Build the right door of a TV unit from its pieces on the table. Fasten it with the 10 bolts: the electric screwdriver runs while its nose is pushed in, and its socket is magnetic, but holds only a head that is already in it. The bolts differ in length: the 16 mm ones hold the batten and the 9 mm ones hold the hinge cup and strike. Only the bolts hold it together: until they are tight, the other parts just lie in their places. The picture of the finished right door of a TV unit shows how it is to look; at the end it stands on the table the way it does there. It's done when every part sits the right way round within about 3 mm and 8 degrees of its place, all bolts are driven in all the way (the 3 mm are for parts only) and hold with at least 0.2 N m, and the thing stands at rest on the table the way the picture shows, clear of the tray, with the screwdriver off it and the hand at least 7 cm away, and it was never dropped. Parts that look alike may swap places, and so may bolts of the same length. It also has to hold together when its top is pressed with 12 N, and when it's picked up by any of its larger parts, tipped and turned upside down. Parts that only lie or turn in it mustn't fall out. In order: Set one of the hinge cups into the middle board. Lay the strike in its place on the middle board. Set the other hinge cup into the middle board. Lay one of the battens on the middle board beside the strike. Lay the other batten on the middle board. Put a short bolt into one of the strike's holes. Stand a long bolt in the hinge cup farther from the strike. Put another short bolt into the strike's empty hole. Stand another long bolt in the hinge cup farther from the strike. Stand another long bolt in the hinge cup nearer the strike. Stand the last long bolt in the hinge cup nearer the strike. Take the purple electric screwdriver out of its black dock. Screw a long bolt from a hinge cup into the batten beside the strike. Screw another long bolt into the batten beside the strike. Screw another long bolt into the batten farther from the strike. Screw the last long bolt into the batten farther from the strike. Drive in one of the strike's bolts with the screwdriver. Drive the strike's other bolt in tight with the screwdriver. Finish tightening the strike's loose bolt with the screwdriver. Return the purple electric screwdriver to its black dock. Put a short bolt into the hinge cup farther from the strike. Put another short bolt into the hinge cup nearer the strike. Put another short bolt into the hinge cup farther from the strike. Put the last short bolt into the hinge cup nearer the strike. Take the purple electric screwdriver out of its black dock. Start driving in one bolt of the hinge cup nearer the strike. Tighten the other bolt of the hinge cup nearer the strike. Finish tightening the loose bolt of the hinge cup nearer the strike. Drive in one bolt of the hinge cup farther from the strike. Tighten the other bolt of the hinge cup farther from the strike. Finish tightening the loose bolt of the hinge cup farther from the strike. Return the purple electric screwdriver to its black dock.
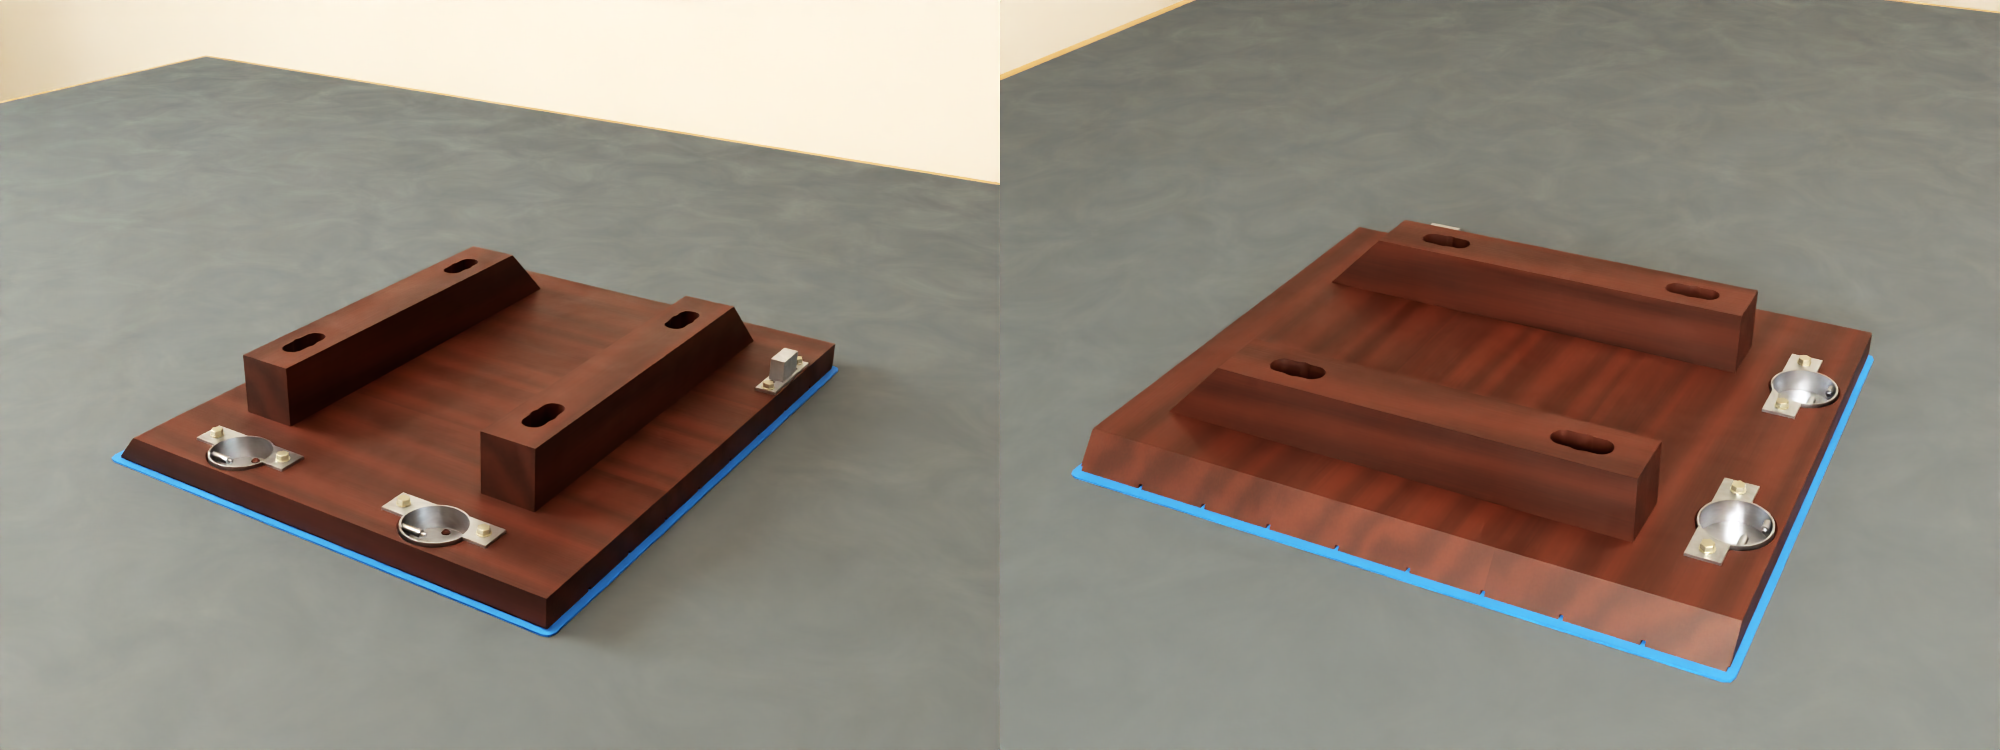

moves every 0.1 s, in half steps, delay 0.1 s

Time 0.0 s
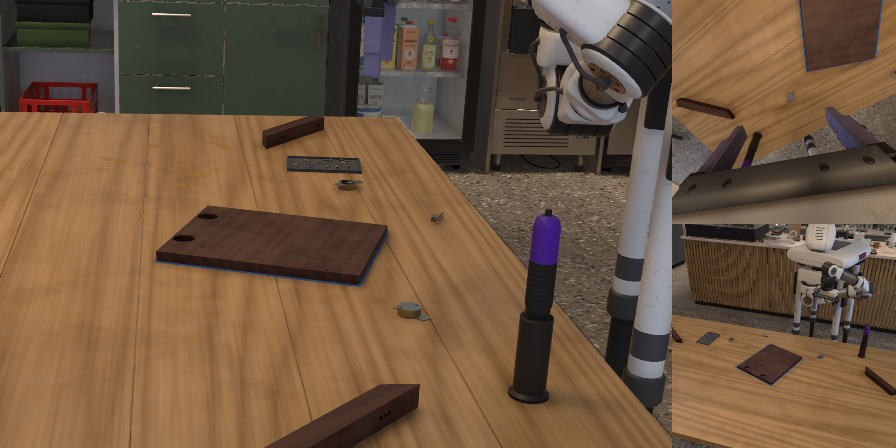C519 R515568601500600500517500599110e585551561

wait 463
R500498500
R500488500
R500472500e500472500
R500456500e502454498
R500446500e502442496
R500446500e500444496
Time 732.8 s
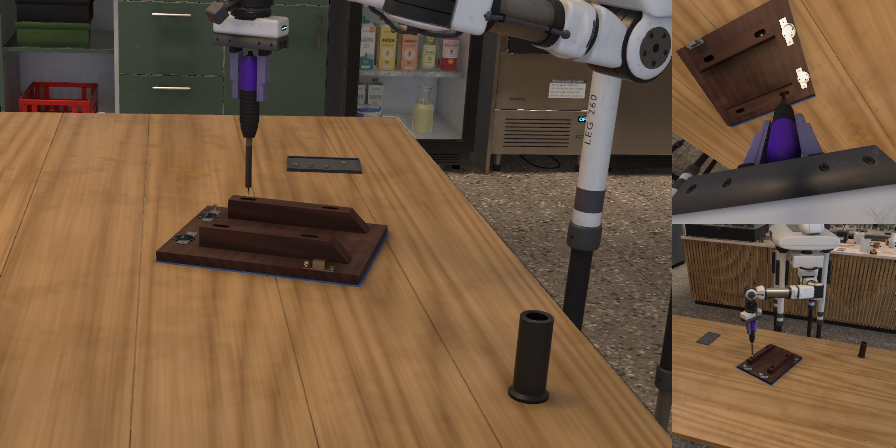C519 R470598687501600500406501535031e530545620

R502510502
R500510500
R500508500
R502508500
R502508500
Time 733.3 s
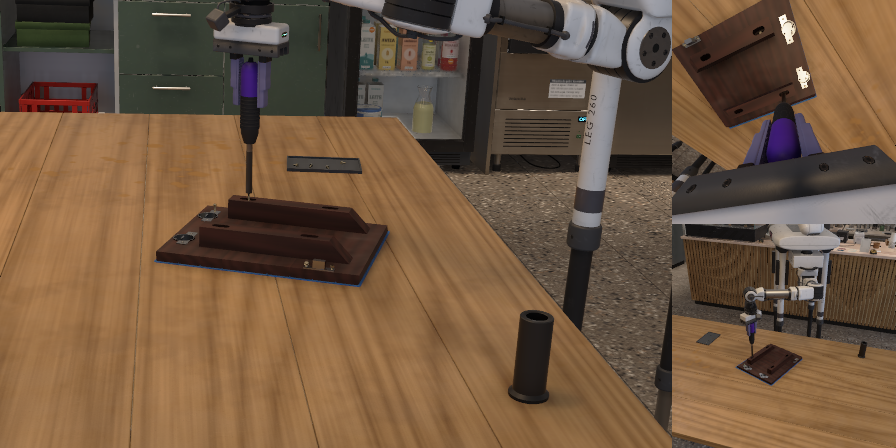C519 R470601687501600500407501535031e529547620

R500508500
hold
R498502500
R498502500
R500504500
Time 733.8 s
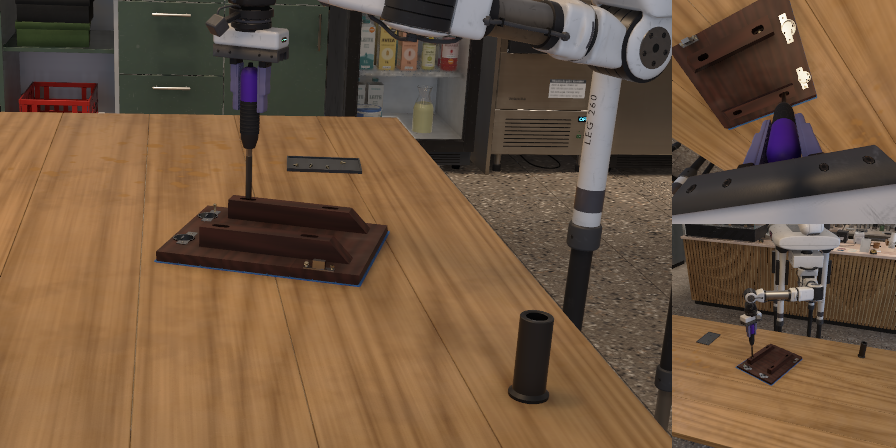C519 R470603687501600500406501535031e529548620

R500502500
R500502500
R500502500
R502502500
R502502500
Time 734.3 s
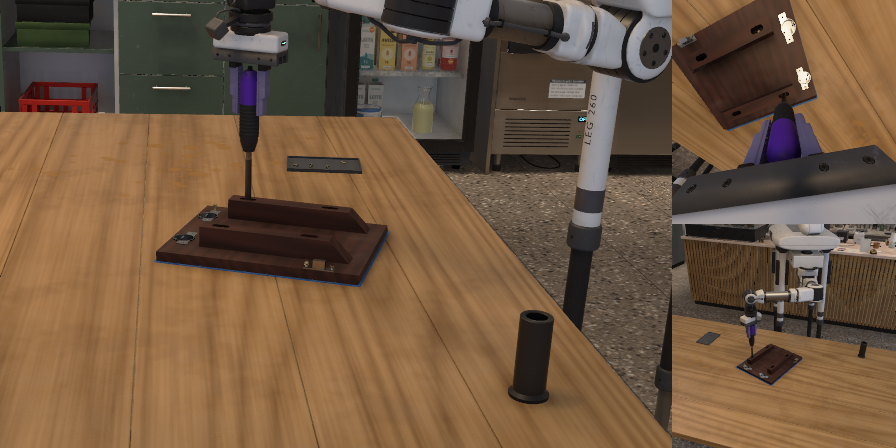C519 R470604687501600500407501535031e529548620

R500504500
R500504500
R500502500
R500502500
R500504500
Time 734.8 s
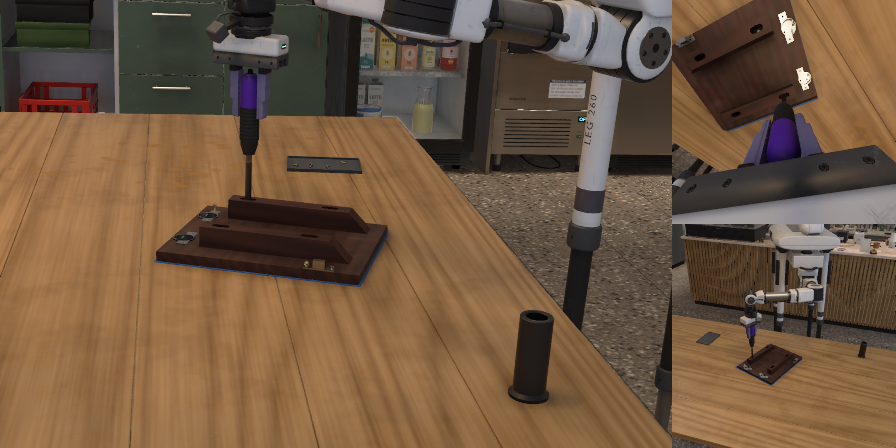C519 R470605687500600500407500536031e529549620

R500506500
R500506500
R500504498
R500502498
R500502498
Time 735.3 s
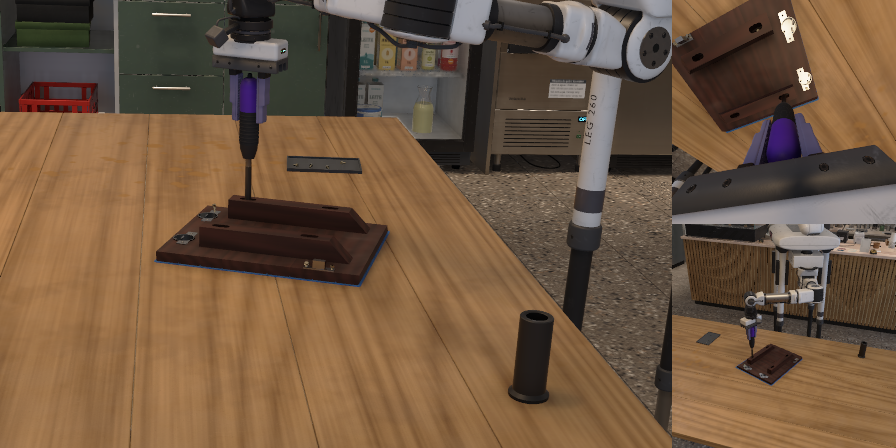C519 R470607687501600500407501535031e529550620

R500502500
R500502500
R500504500
R500498500
hold
hold
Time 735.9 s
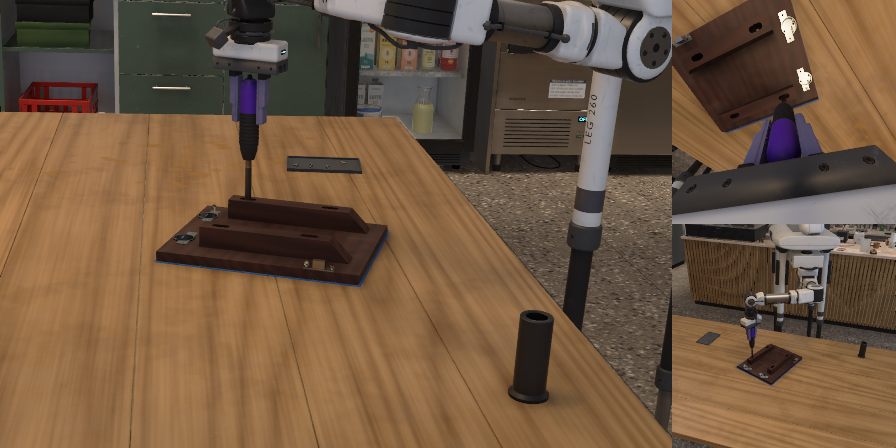C519 R470607687501600500407501535031e529550620

hold
hold
hold
hold
hold
hold
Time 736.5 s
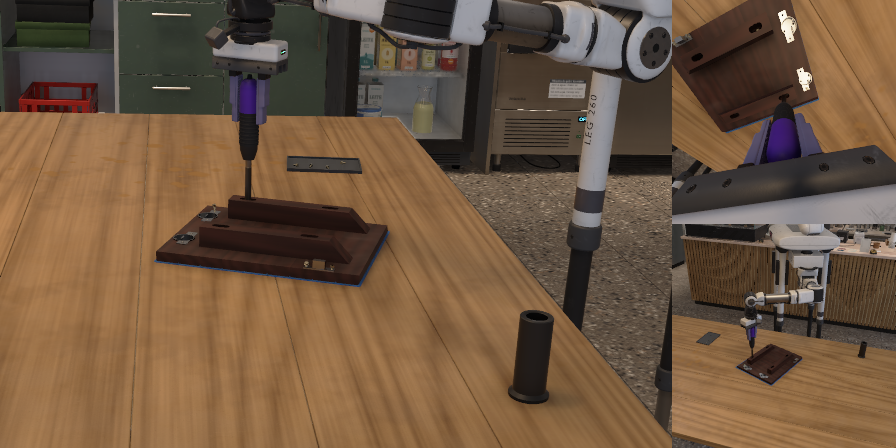C519 R469607687501600500407501535031e529550620

hold
R500500500
R500506498
R500512498
R500516498
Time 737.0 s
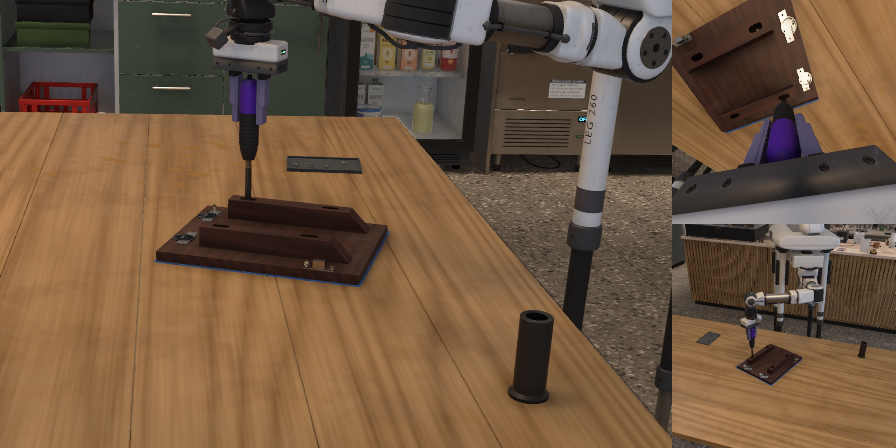C519 R470608687501600500407500535031e529550620

hold
hold
R500512500
R500514500
hold
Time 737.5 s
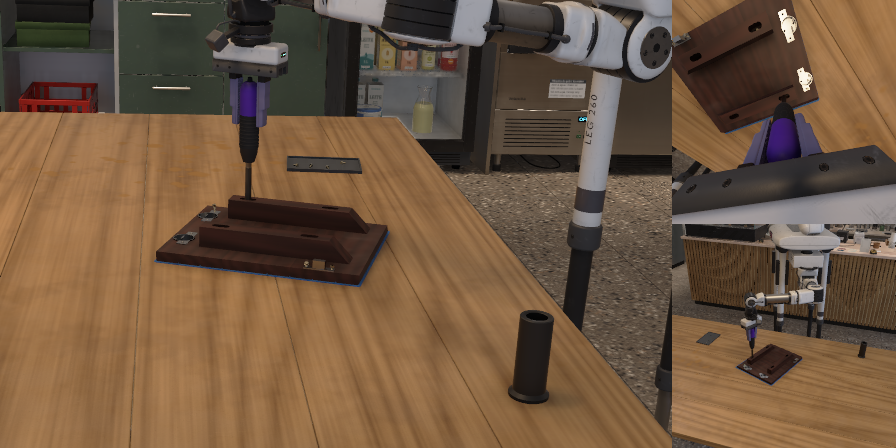C519 R470609687500600500406500535031e529551620

R500514498
R498516498
hold
hold
hold
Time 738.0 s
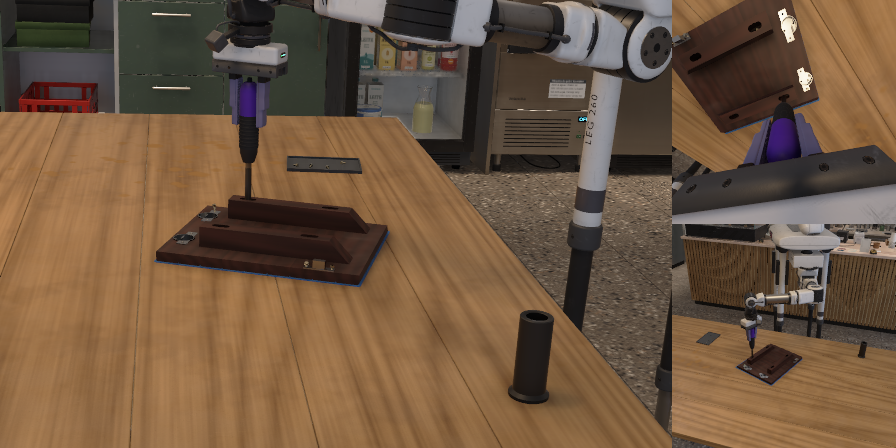C519 R469609687501600500406501535031e529551620

hold
hold
hold
hold
R500516498
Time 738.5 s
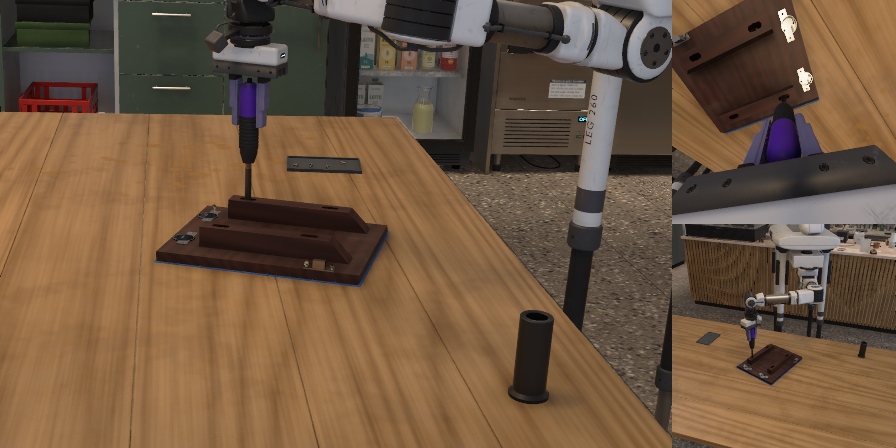C519 R469609687501600500406501535031e529551620

hold
hold
hold
hold
hold
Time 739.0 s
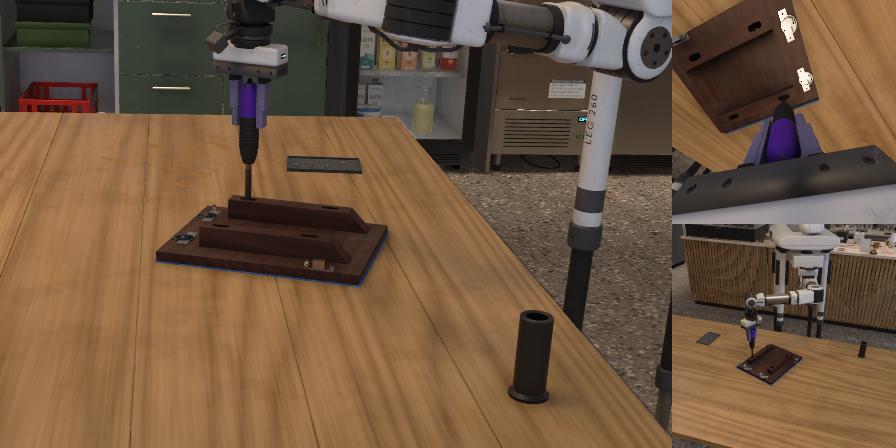C519 R470609687501600500407500535031e529551620

hold
R500516500
hold
hold
hold
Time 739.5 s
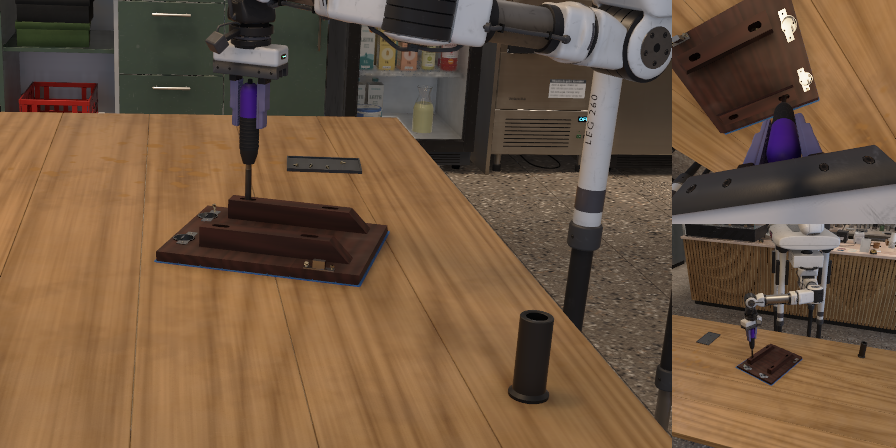C519 R470609687500600500406500535031e529551620

hold
hold
R500516498
hold
hold
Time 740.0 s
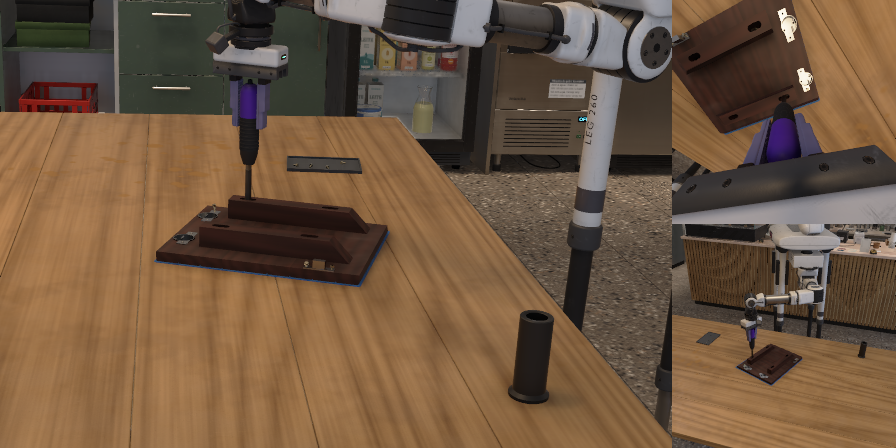C519 R470609687500600500407500535031e529551620

hold
hold
hold
R498516498
hold
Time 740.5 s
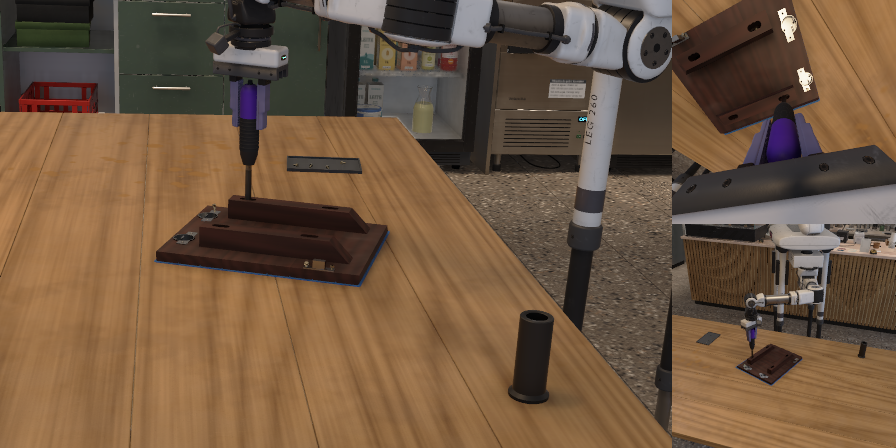C519 R470610687500600500407500536031e529551619

hold
hold
R500516500
hold
hold
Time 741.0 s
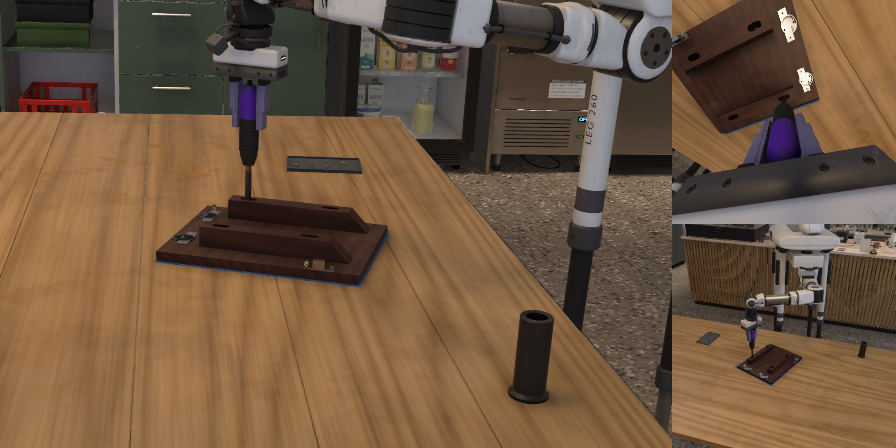C519 R470610687501600500406500535031e529551620

hold
hold
hold
R500516498
hold
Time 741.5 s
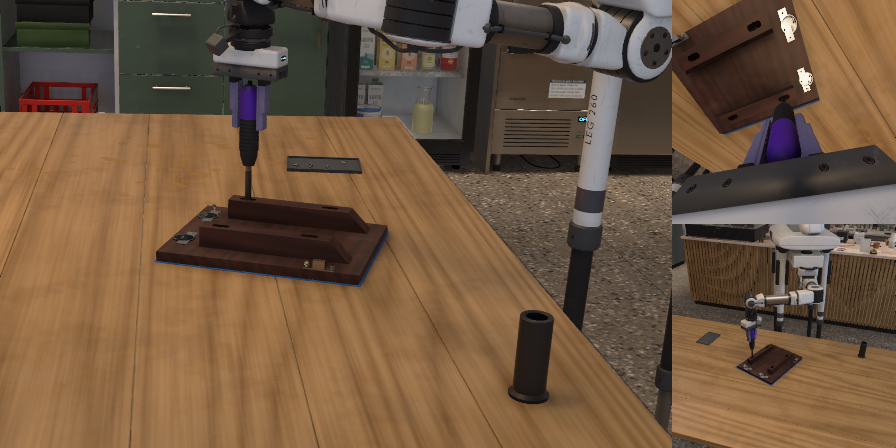C519 R470610687500600500407500535031e529551620

hold
hold
hold
hold
Re502488502
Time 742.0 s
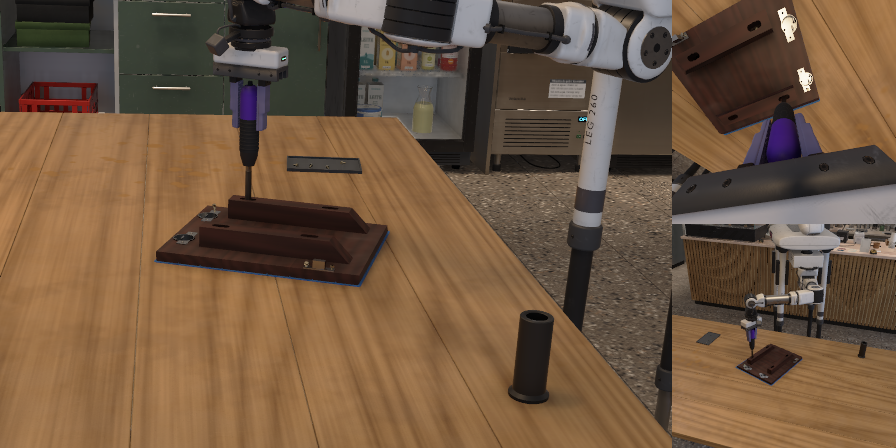C519 R470610687500600500406500535031e529551619

hold
hold
hold
hold
hold
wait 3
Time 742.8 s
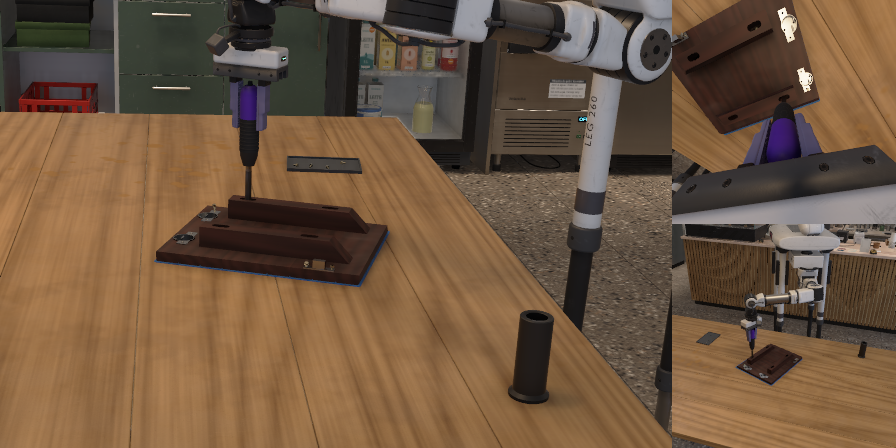C519 R470610687500600500406500535031e529549620

hold
hold
hold
hold
hold
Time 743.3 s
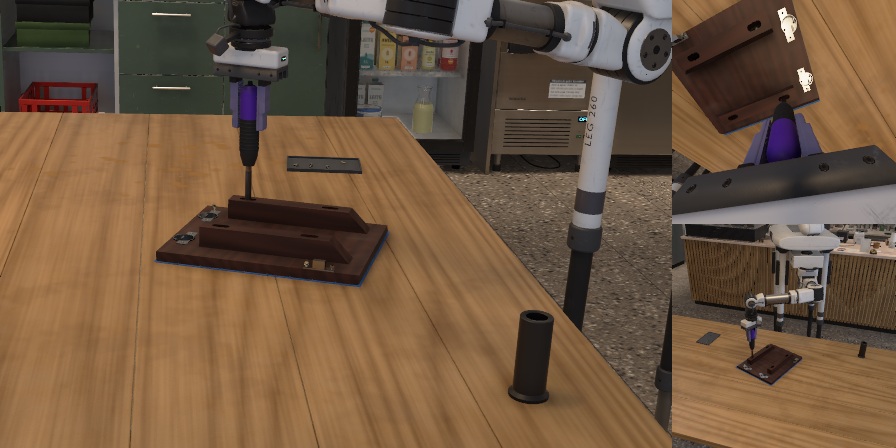C519 R470610687500600500406500535031e529549620

hold
hold
hold
hold
hold
hold
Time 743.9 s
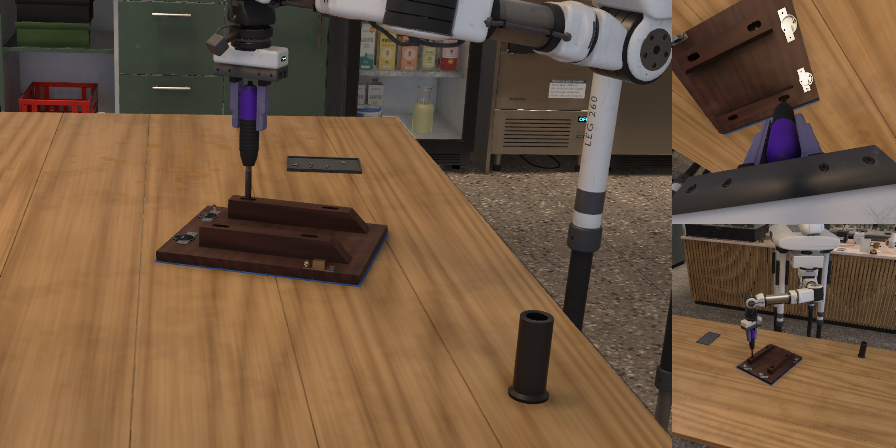C519 R470610687500600500406500535031e529549620

hold
hold
hold
hold
hold
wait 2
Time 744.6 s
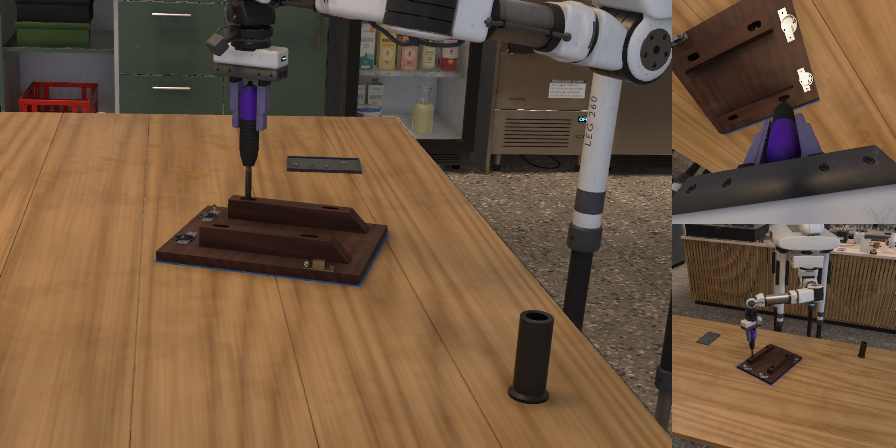C519 R470610687500600500406500535031e529549620

hold
hold
hold
hold
hold
hold
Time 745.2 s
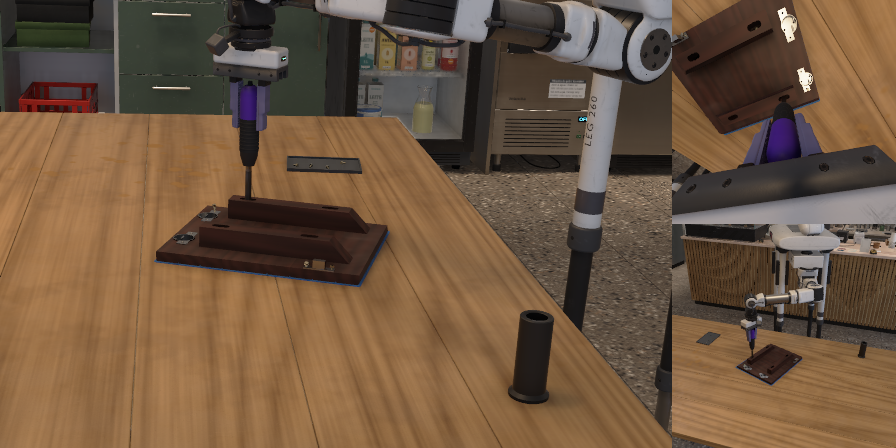C519 R470610687500600500407500535031e529549620

hold
hold
hold
hold
hold
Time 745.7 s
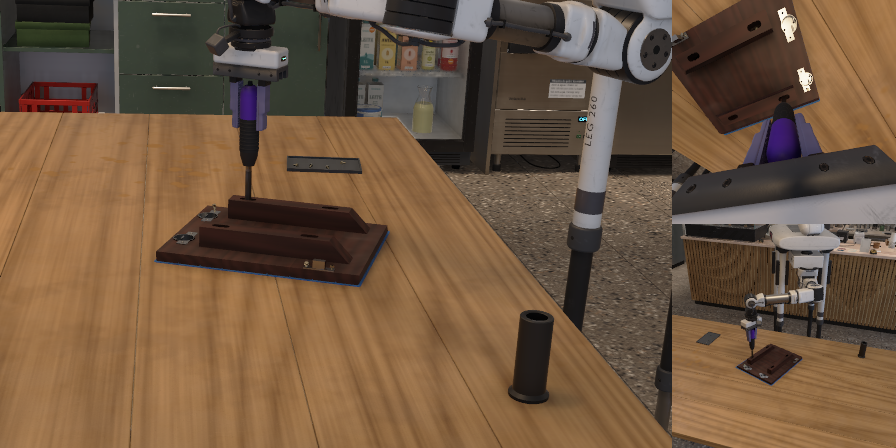C519 R470610687500600500407500535031e529549620

hold
hold
hold
hold
hold
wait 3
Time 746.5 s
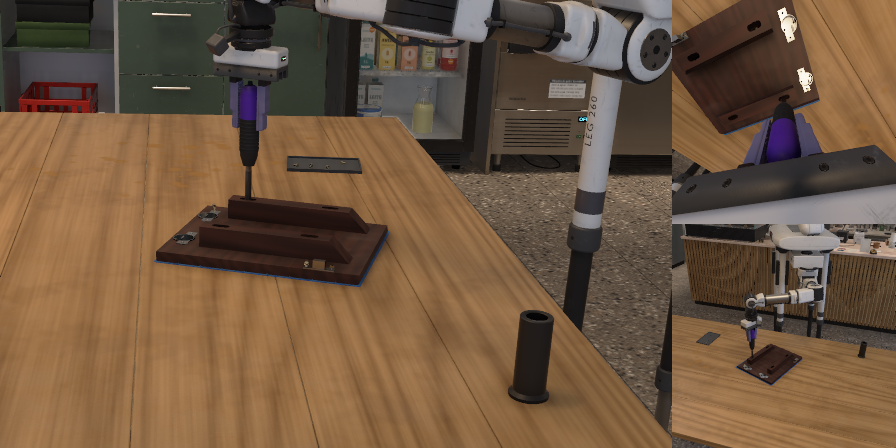C519 R470610687500600500407500535031e529549620

hold
hold
hold
R498510500
R498500500
R500486500
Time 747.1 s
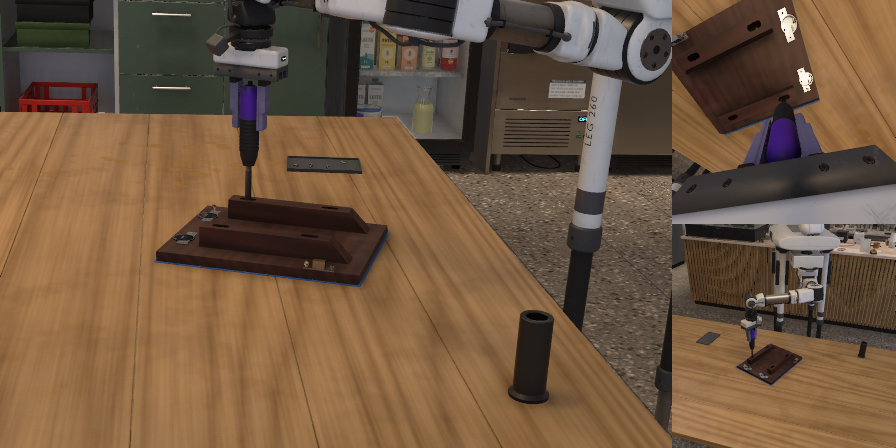C519 R470610687500600500406500535031e529549620

R500472498
R498454500500504500500
R496440502500508500500
R492450504500518500500
R486474506500528500500
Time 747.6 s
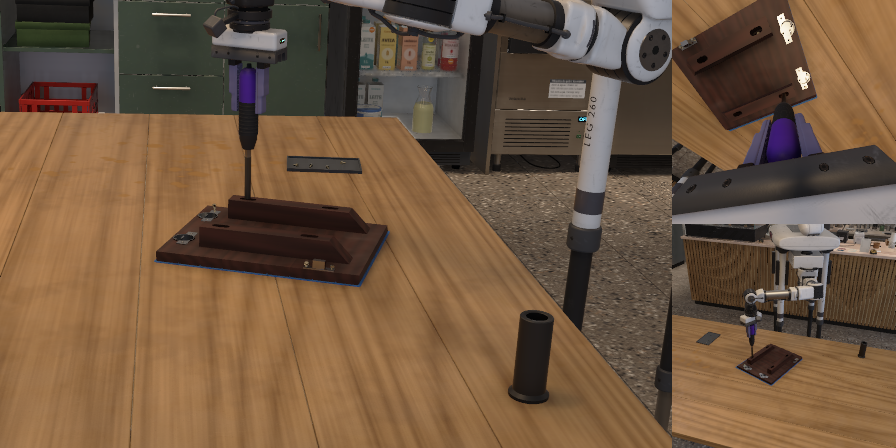C519 R469601687501600500407501538031e530545621

R484492506500536500500
R482498504500538500500
R484500504500540500500
R484500506500540502500
R484500506500538502500
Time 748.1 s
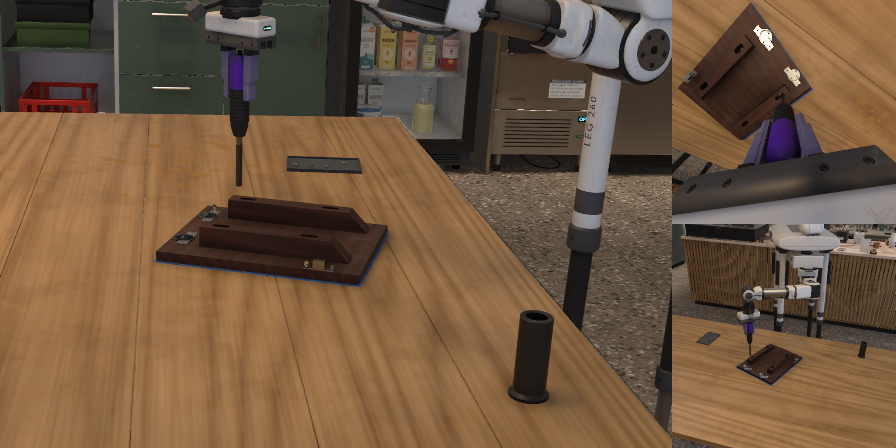C519 R465598688501600500423501564031e528545625

R482500504500538500500
R482502504500538500500
R482502506500538500500
R484500504500538500500
R484500506500540500500
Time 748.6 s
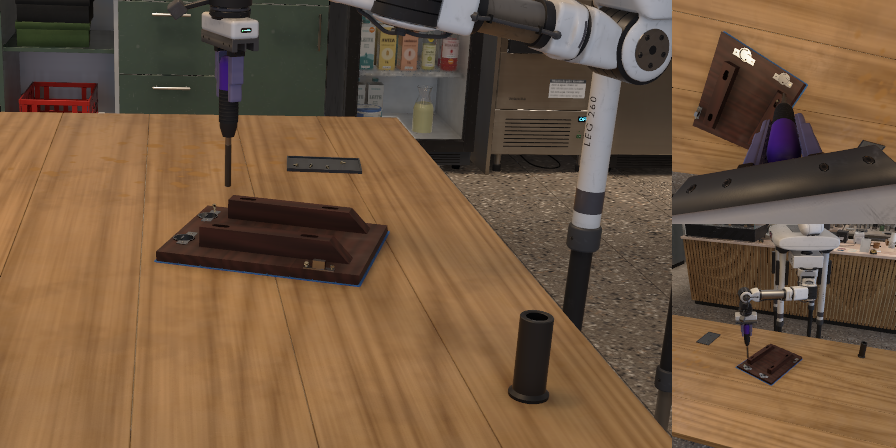C519 R460599690501600500450500587031e526547629

R484502506500540500500
R482502504500538500500
R482504504500538502500
R484504506500538502500
R488510506500532500500
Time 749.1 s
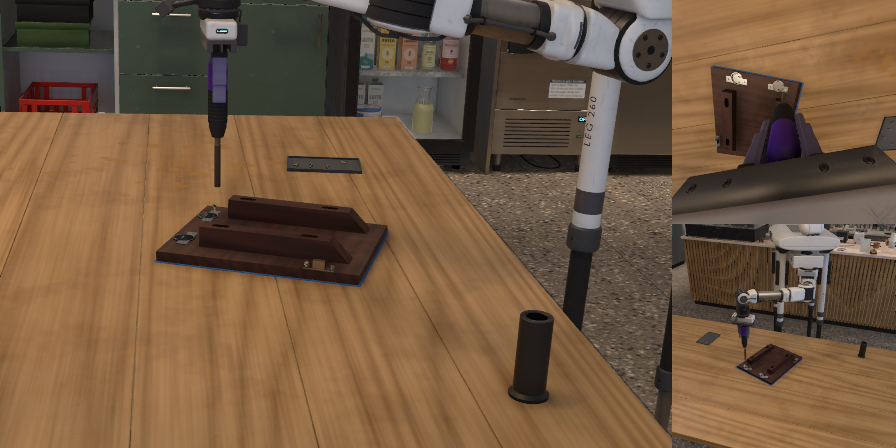C519 R456600691500600500484500599031e524549633

R492516504500522500500
R494516500500512500500
hold
R500500500
hold
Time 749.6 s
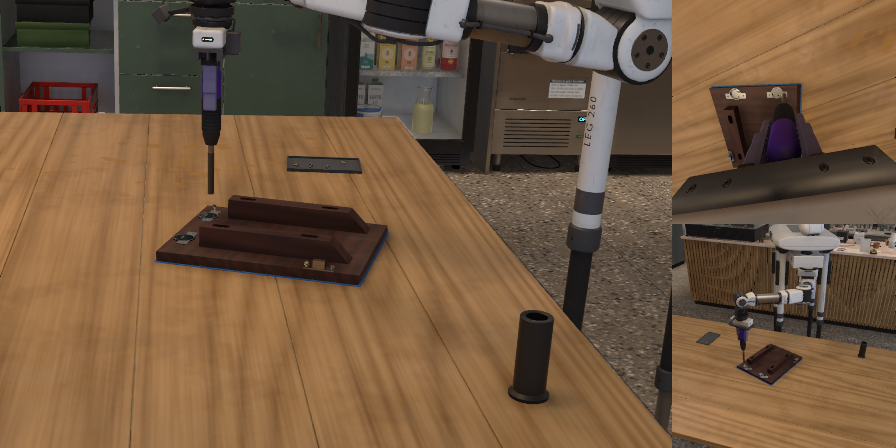C519 R453603692500600500502500600031e523551635

hold
hold
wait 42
R496502500500500496500
R490508500500500488500
R490516500500500486500
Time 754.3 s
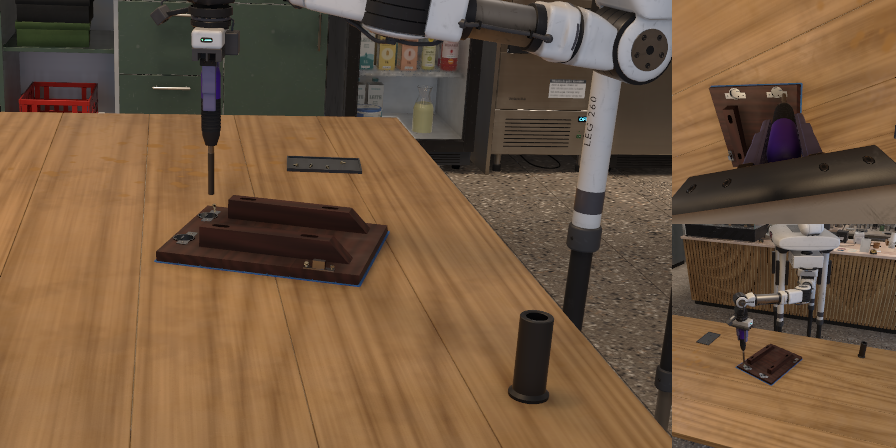C519 R453604692503600500501500600031e523551636

R492518500500500488500
R496514498
hold
R500500500500500500500
hold
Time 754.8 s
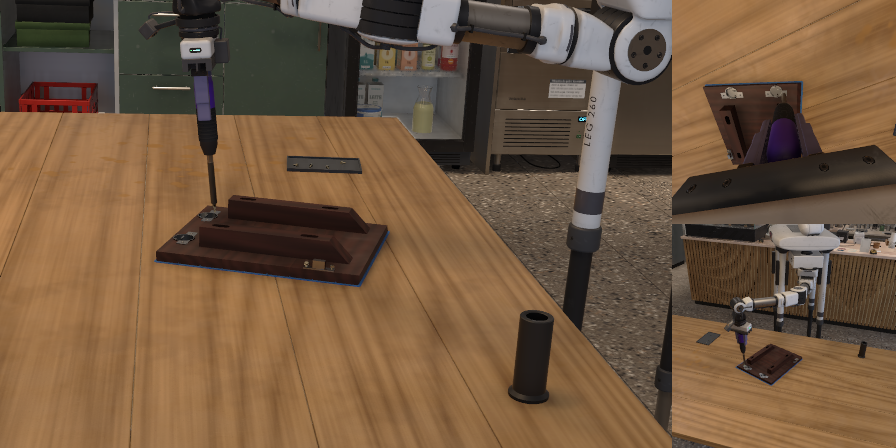C519 R451607692510600500501500600031e521554642

hold
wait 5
R502500500
hold
R502500500
R500500502
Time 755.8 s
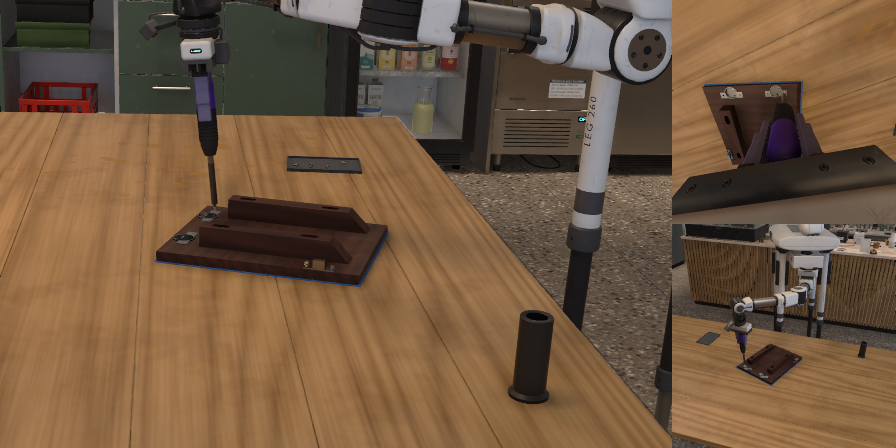C519 R452608692510600500501500600031e521554642

hold
hold
hold
R500498500500496500500
R498500500498490500500
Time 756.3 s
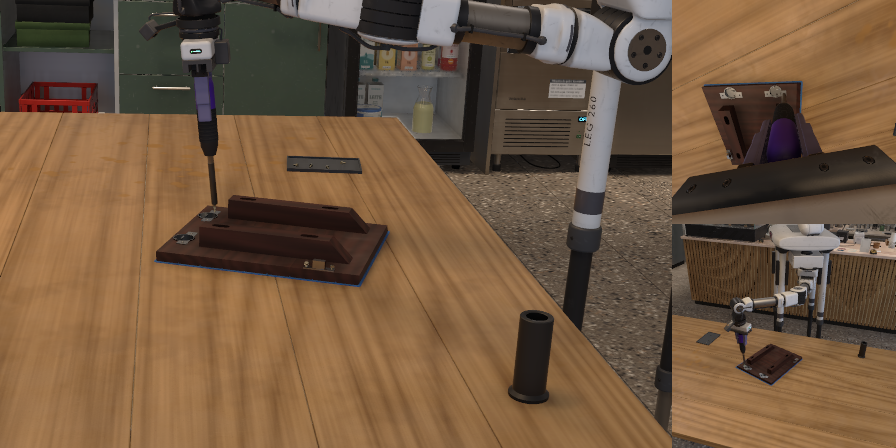C519 R452608692510600500501500600031e521555642

R498500498498478500500
R500500498496464500500
R500502498496450500500
R500502498494440498500
R500502498492432498500
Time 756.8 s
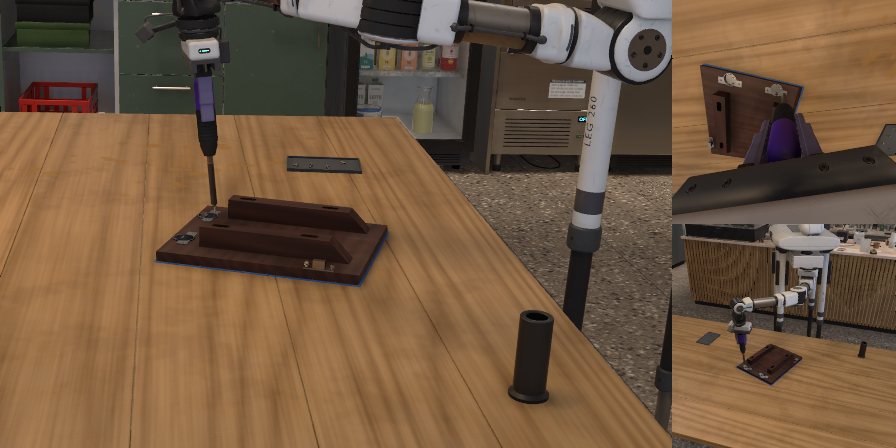C519 R451608692510600500471503596031e521554642

R500502500492426500500
R502502500492420500500
R502502500492416500500
R506502500492428502500
R512502502496450508500
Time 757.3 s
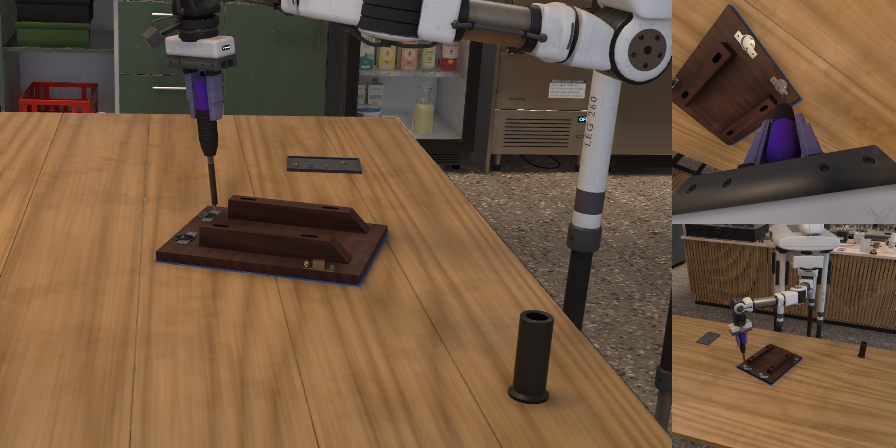C519 R452608692510599500416508554031e521553642

R518502502498468512500
R520502502498476512500
R514502502500466510500
R508502500500446504500
R502502500500430500500
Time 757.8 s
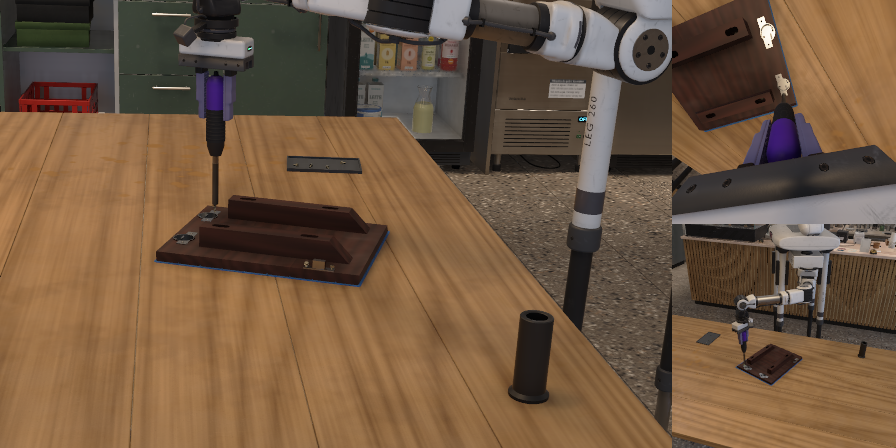C519 R456608692500600500403500523031e524551634

R500504500500424498500
R500504498500440500500
R500504498500470500500
hold
hold
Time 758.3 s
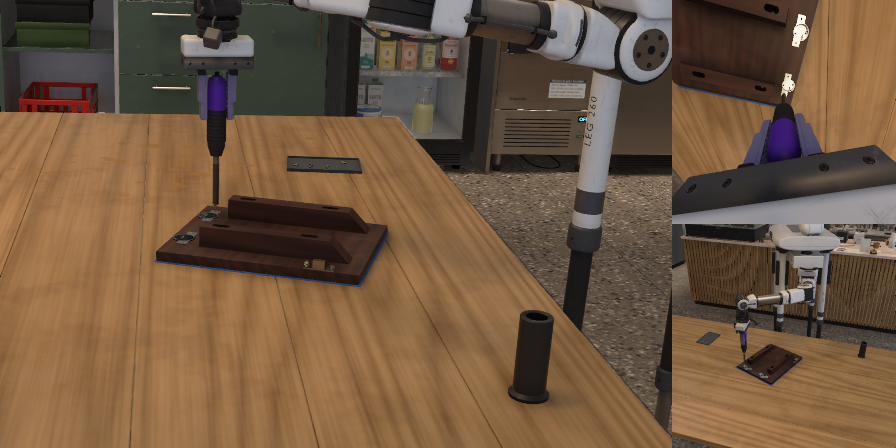C519 R456608692500600501403501476031e524550633

R500502500500500500500
hold
hold
hold
hold
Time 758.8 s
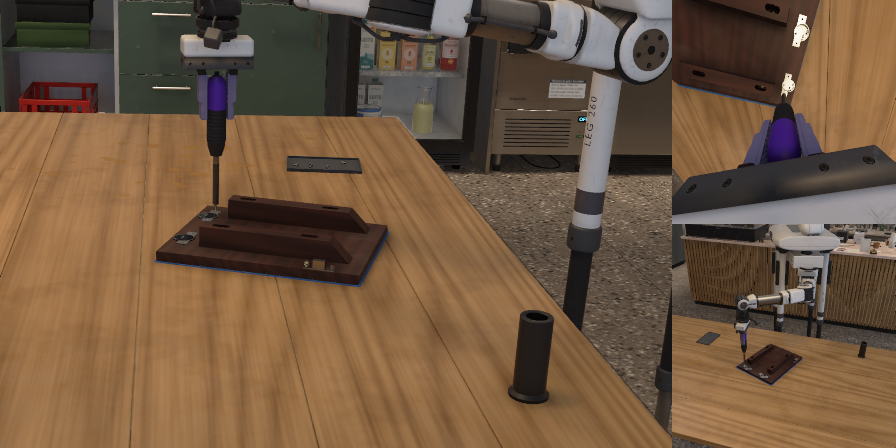C519 R456608692500600501403501475031e524550633

hold
hold
R500502500500498500500
R500500500500494500500
R500498500500488500500
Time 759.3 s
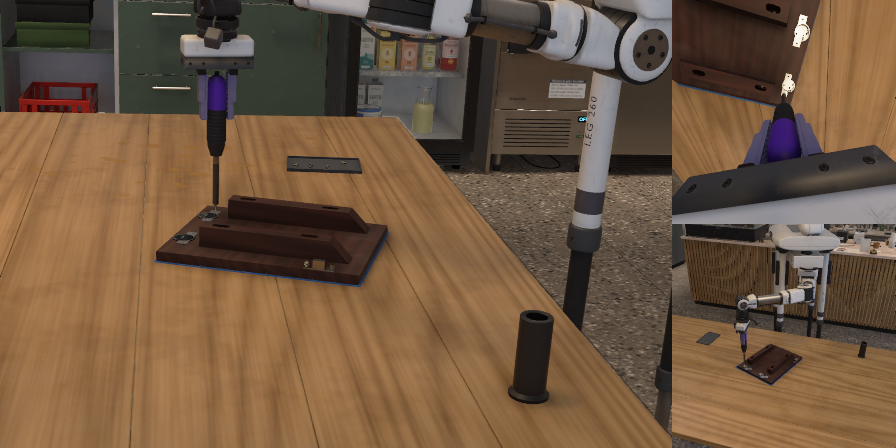C519 R456608692500600501404500474031e524550633

R500498500500484500500
R500498500500478500500
R500500500500470500500
R500500500500464500500
R500502500500458500500
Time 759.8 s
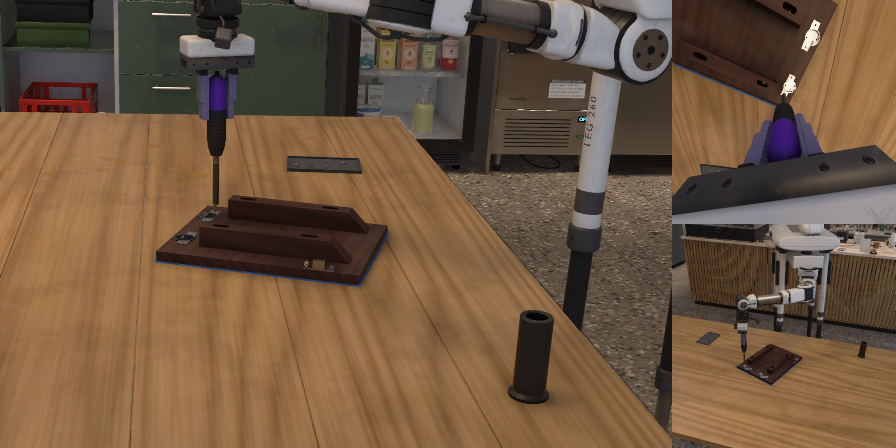C519 R456608692500600501411501455031e524549633

R500504500500452500500
R500504500500446500500
R500504500500454498500
R500504500500476498500
hold
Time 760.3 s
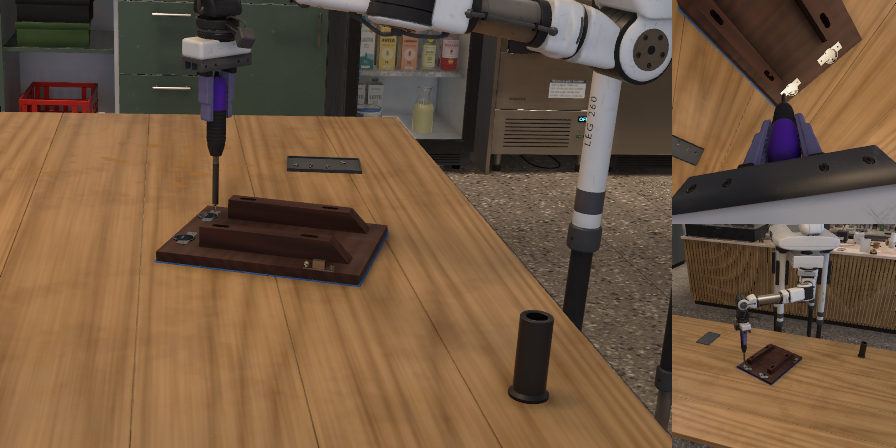C519 R456608692500600501436501423031e524548633

R502504500500500500500
hold
hold
hold
hold
hold
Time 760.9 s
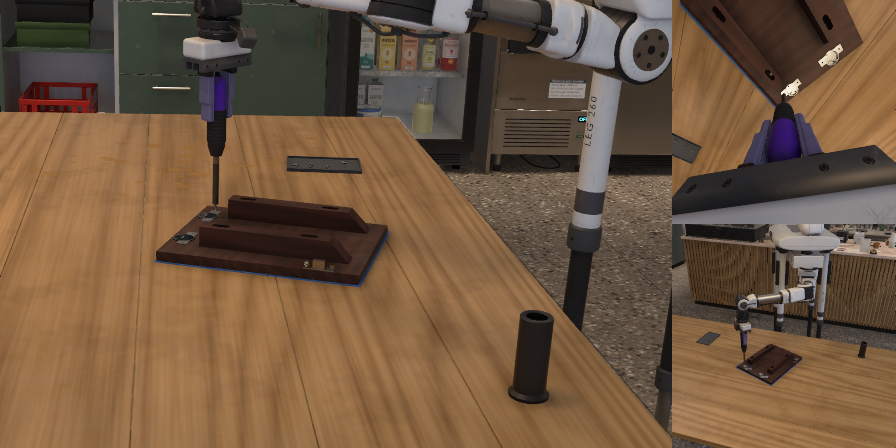C519 R456608692500600501437501422031e524548633

hold
hold
hold
hold
hold
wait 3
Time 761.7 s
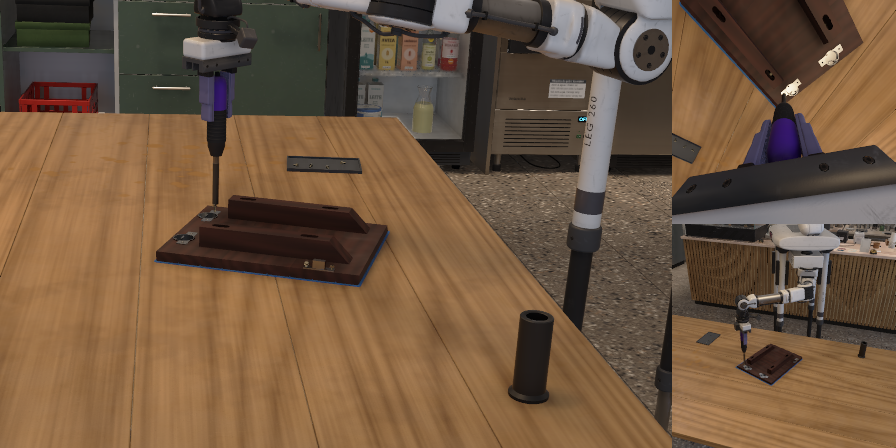C519 R456608692500600501437501422031e524548633

hold
hold
hold
hold
hold
hold
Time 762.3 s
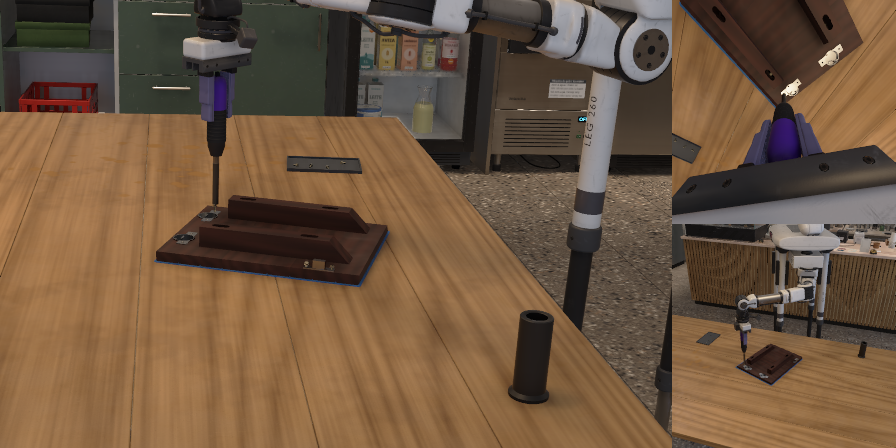C519 R456608692500600501437501422031e524548633

hold
hold
hold
hold
hold
